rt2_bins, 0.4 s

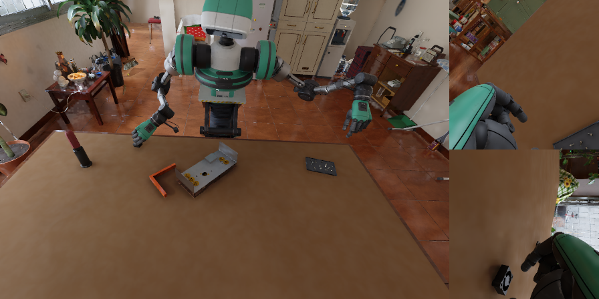R 336 -435 796, -19 -70 -69, 97 -25 0, 24, tips 15 19 124, 15 74 126, 6 43 74, -10 40 66, -21 39 59. L 442 544 1002, 0 0 -100, -99 17 0, 23, tips 15 -20 125, 15 -73 125, 7 -44 75, -9 -40 66, -21 -39 60. Base. Camera 1155 -37 1515, -74 5 -68, 1 100 7

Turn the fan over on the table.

0 129 127 119 126 127 130 190 128 128 128 128 128 128 128 128 128 128 128 128 128 128 128 128 128 128 128 128 128 193 128 128 128 128 128 128 128 128 128 128 128 128 128 128 128 128 128 128
